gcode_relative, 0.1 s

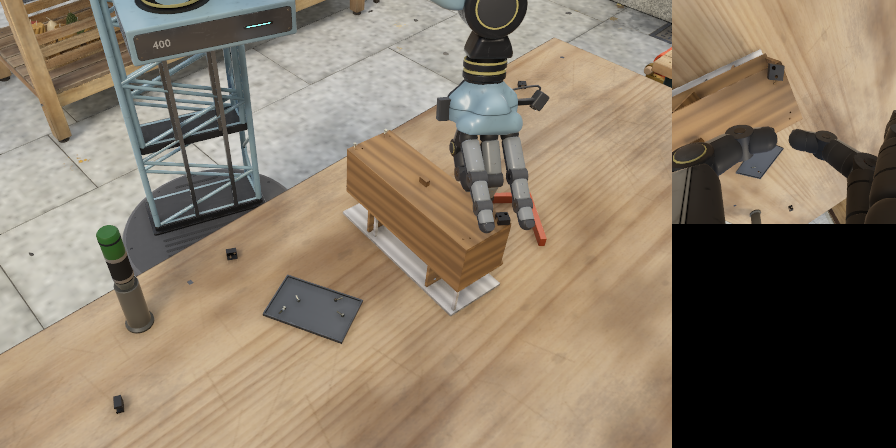R 796 290 990, 28 -10 -95, 93 -21 30, 11, tips 0 -19 158, 30 119 162, 0 15 160, -30 125 157. Base. Camera 1377 -184 1638, -65 28 -71, 39 92 0

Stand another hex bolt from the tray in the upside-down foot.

G91 G1 X-5.1 Y-14.4 Z0.9 A-1.3 B-4.3 C2.8 S8.9
M100 (thumb) 0.0 1.1 -0.5
M100 (index) 0.0 -1.2 1.8
M100 (middle) 0.0 -1.3 -0.5
M100 (ring) 0.0 -2.0 1.5
